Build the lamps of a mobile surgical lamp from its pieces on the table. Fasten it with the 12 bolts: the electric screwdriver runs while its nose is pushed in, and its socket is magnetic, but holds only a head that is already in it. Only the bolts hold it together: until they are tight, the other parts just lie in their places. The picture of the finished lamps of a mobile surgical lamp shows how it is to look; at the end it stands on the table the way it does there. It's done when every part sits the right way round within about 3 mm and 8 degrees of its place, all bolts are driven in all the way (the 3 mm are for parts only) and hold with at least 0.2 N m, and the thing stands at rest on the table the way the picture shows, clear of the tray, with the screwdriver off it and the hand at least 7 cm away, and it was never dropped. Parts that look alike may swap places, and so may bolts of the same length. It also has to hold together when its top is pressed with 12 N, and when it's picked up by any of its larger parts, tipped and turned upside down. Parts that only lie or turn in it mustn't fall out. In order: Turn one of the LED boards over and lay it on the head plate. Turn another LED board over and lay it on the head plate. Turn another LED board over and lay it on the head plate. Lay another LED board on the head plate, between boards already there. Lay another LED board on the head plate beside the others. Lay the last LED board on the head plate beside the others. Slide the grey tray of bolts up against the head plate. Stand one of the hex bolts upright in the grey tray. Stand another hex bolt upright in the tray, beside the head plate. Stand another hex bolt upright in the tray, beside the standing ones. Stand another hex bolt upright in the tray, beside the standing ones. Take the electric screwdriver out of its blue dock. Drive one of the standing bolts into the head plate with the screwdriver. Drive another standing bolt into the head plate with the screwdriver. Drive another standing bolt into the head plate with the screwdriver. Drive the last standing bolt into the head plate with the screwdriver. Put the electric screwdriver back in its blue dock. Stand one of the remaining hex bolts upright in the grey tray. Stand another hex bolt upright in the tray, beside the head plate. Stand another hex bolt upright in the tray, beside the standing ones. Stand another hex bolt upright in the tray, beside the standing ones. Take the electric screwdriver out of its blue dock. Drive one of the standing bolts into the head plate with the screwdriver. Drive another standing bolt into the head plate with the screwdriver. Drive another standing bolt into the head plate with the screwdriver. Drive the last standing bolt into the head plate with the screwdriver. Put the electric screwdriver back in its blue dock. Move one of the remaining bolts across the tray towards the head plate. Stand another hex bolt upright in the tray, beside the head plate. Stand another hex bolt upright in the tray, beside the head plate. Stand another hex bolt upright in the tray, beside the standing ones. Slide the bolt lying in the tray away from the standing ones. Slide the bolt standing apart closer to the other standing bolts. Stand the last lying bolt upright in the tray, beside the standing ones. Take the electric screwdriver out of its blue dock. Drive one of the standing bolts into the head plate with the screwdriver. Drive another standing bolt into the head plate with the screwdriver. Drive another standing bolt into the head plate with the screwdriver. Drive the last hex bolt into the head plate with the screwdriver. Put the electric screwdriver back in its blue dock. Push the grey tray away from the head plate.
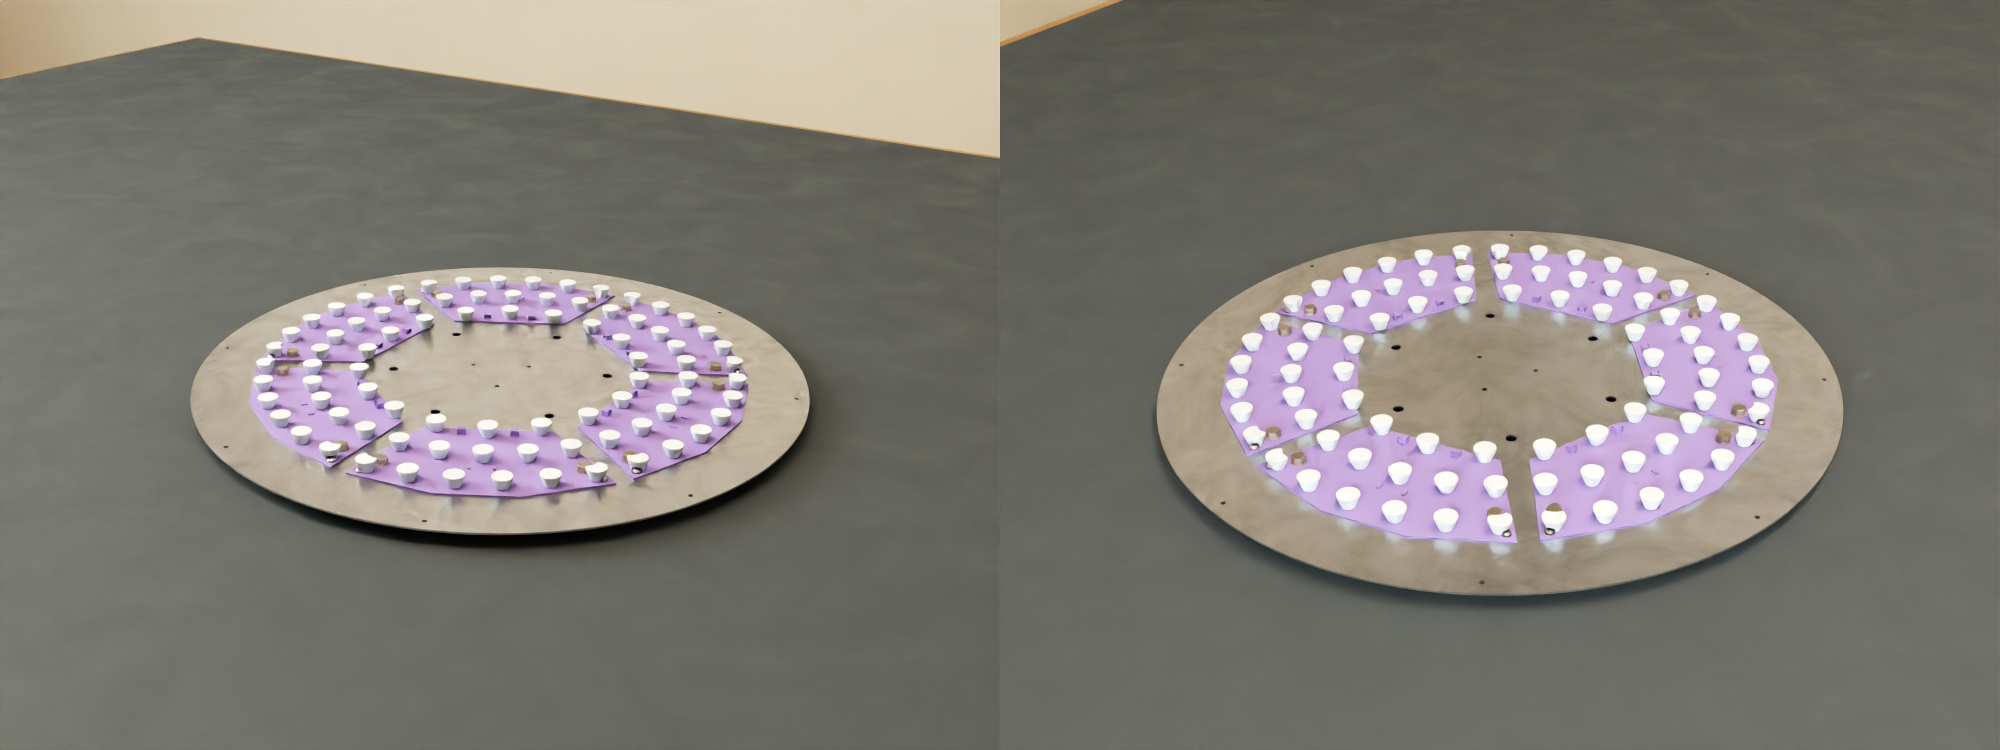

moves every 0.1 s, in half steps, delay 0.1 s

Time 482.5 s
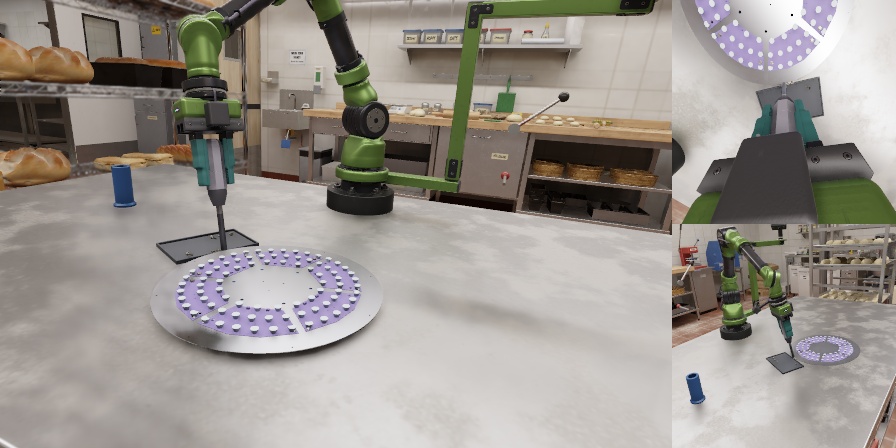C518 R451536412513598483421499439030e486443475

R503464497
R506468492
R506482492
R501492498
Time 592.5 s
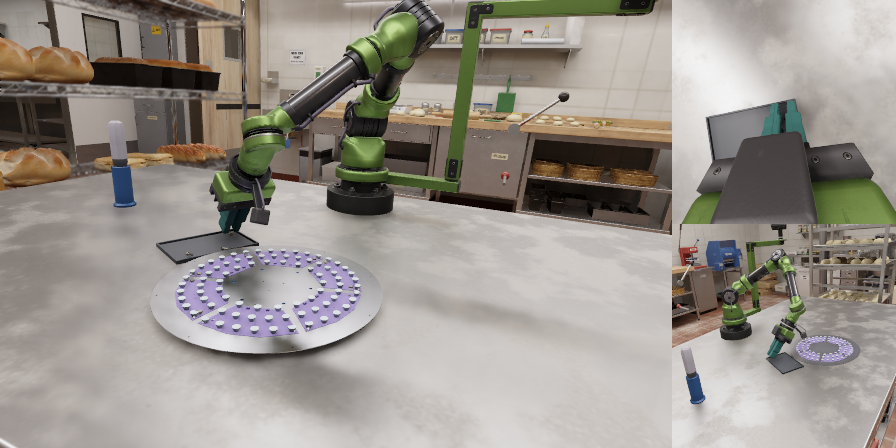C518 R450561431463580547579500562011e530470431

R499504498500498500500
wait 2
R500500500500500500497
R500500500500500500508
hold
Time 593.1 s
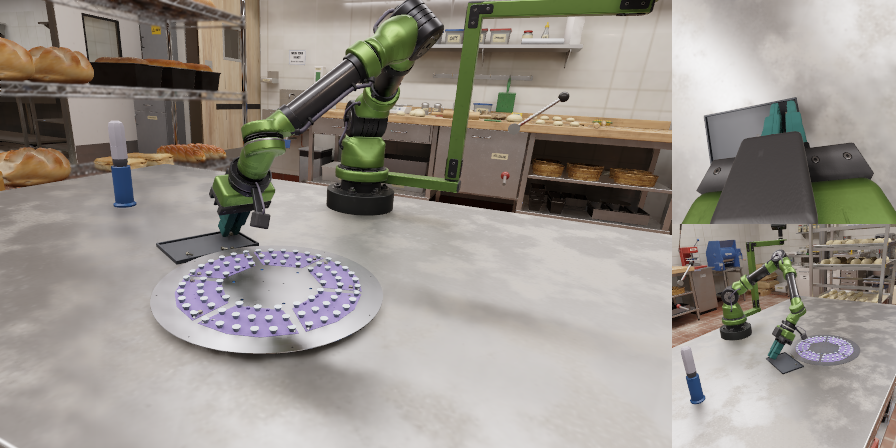C518 R450562431463580547578500563011e529471430

hold
R500500500500500500497
hold
hold
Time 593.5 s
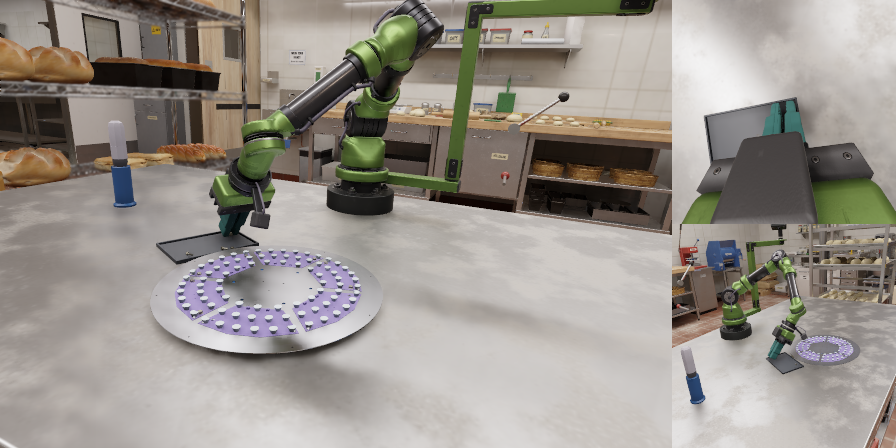C518 R450562431463580547578500563009e529471430

hold
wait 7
R499490496498494499500
R497476490497486497500
R493476475491468490500
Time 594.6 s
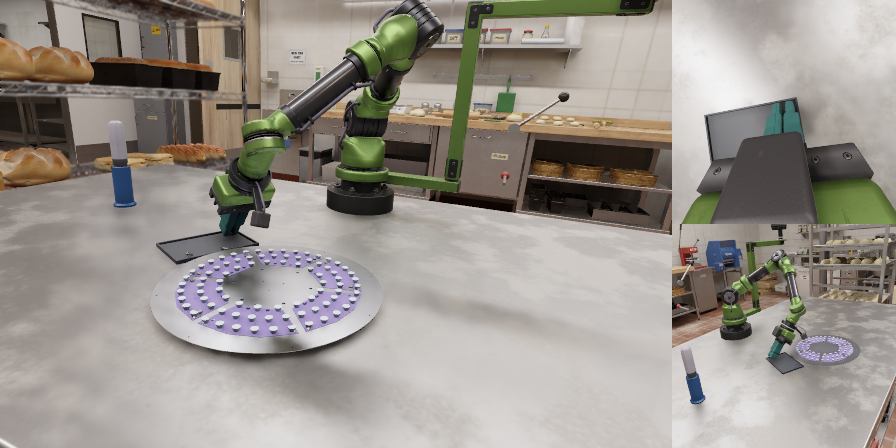C518 R450561430462581545576500565006e530468432

R489488458485442483500
R487496445483426476500
R490500440486420471500
R492502440492418469500
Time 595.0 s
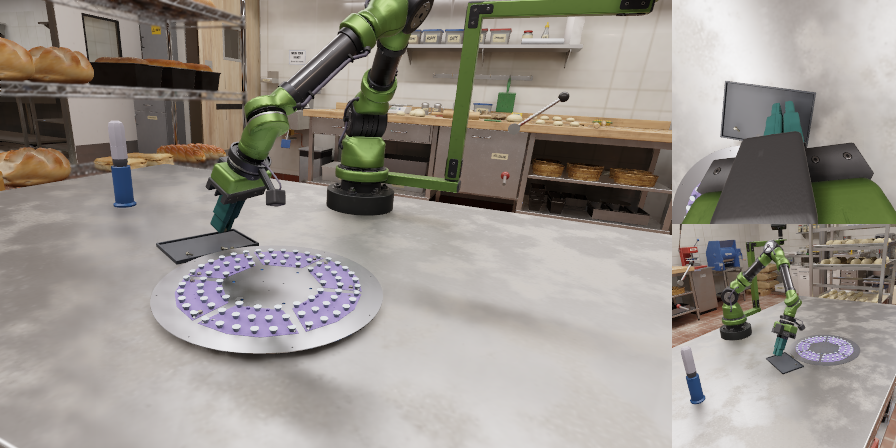C518 R448558422459589522547499588006e524458439

R493500442496418468500
R493498444497418468500
R496496447504418468500
R497496451509420471500
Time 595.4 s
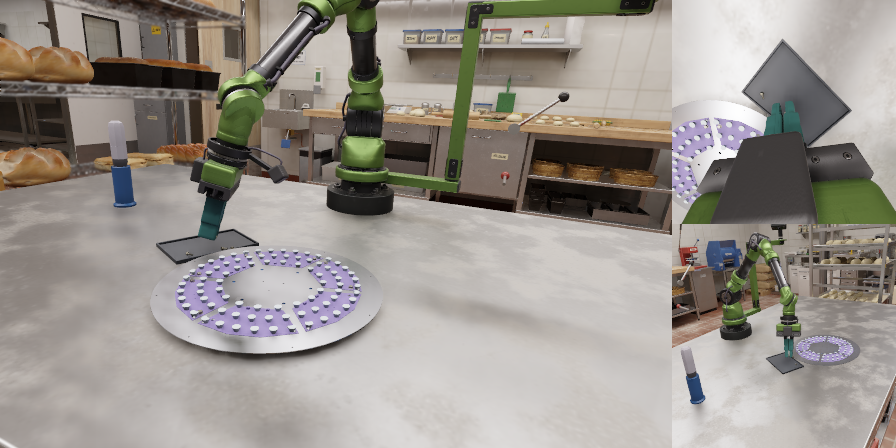C518 R446558408479598496480499598006e499451450

R495498458511422472500
R496506468511440478500
R497518480507464488500
R500520492505482495500
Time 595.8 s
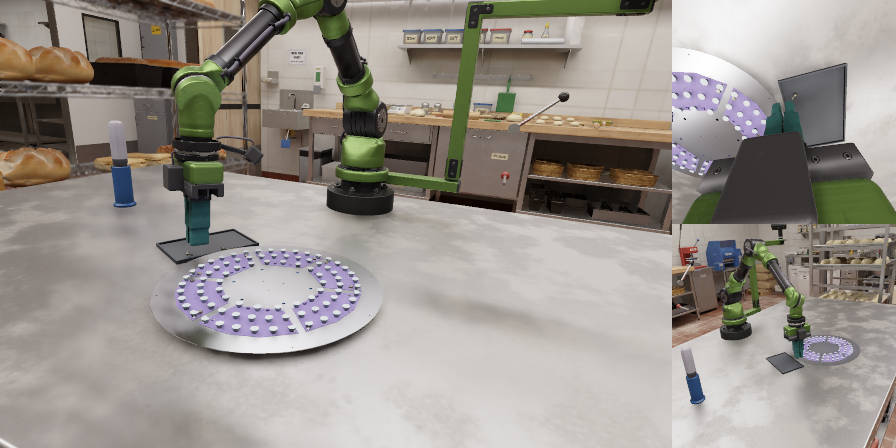C518 R445558400498600498438500578006e489456449

R499510498
hold
hold
hold
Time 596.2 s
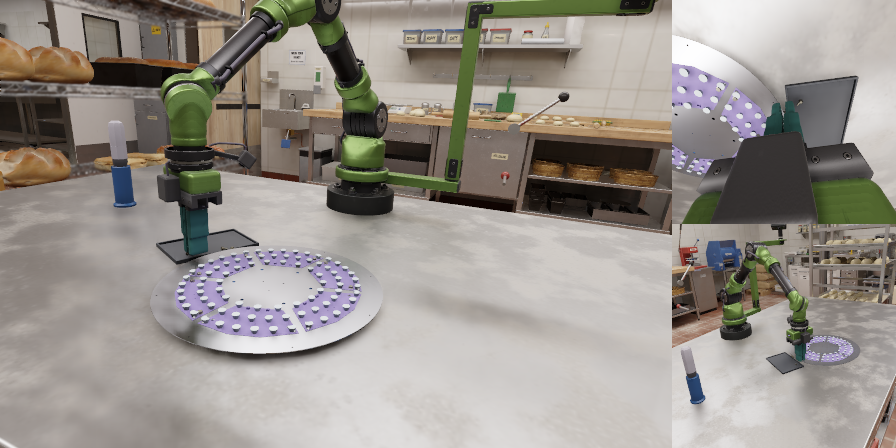C518 R445561399500600500432500573006e487459447

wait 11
R502506501500498500500
R505512505
R509512510
R514506513
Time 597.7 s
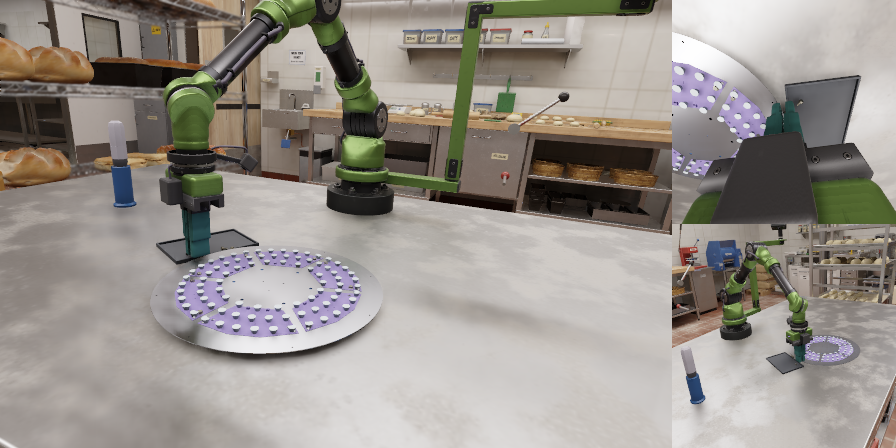C518 R446563400500600500431500572006e488459447

R514502513
R514502515
R514500513
R513498511
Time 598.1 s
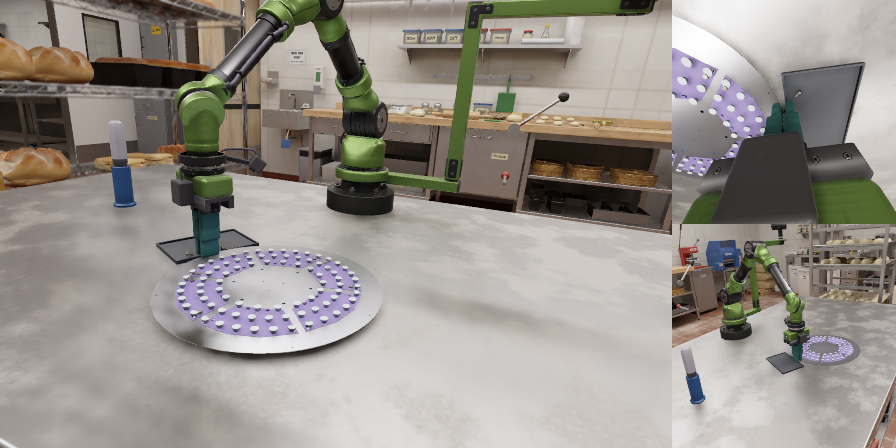C518 R450563403500600500431500572006e489456449

R508500508
R503500503
hold
hold
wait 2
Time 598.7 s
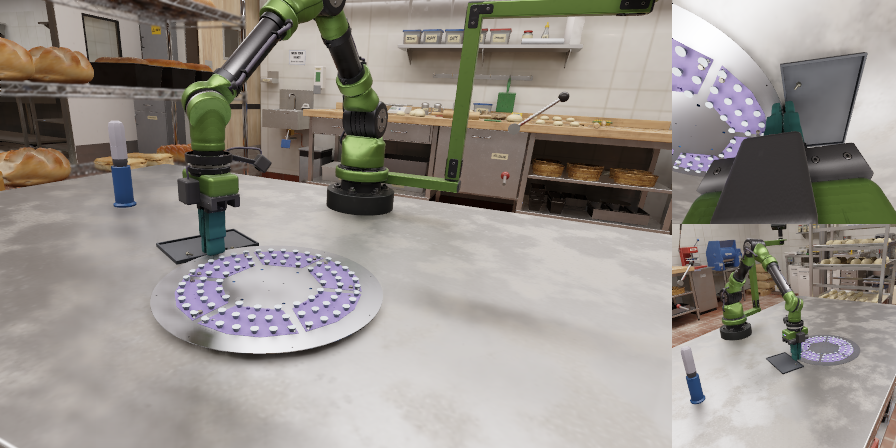C518 R451563404500600500431500572006e490455449

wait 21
R500500500500500500504
hold
hold
R501496502
R501490502
R498482501499490502500
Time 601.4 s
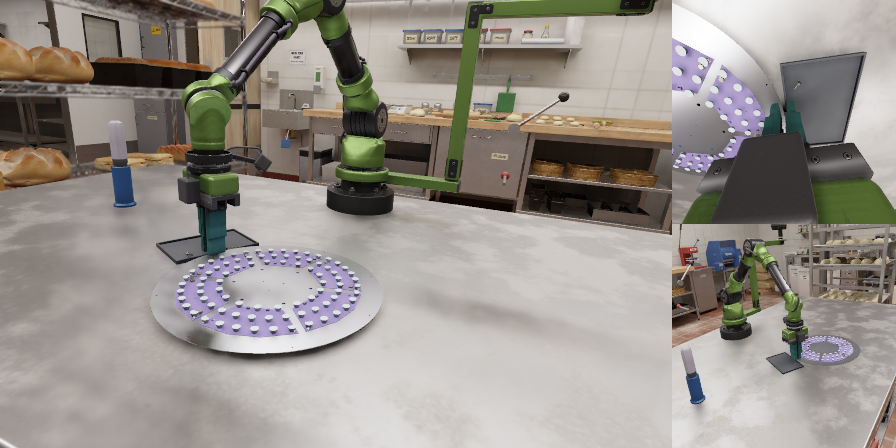C518 R451562404500600500431500572010e490455450

R495476497497478505500
R491482496491456506500
R486492495488432507500
R486498495485418506500
